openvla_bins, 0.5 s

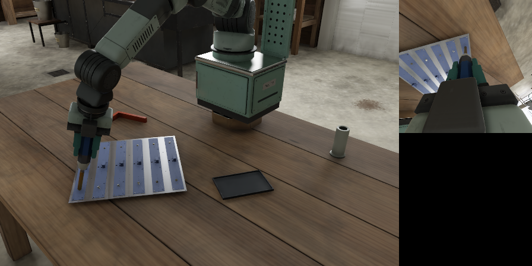R -282 43 873, -30 78 55, -94 -15 -30, 31. Camera 609, 0 -88 -48

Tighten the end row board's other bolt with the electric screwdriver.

129 130 129 128 128 128 0
